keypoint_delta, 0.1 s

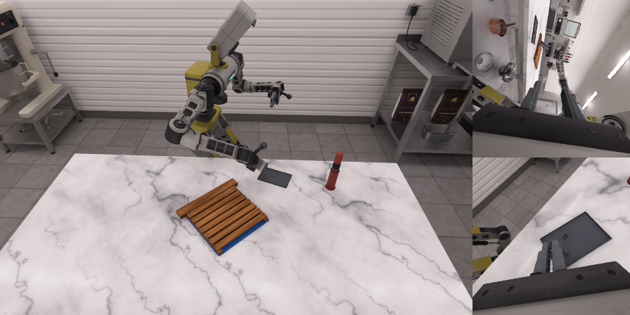R 121 926 1011, 49 73 47, 70 -1 -71, 6. L 200 847 1479, -32 -1 -95, 0 -100 1, 40. Base. Camera 987, -1 65 76, 100 1 0

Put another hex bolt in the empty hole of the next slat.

R501481484461538464454538475 L500500500 B500500500
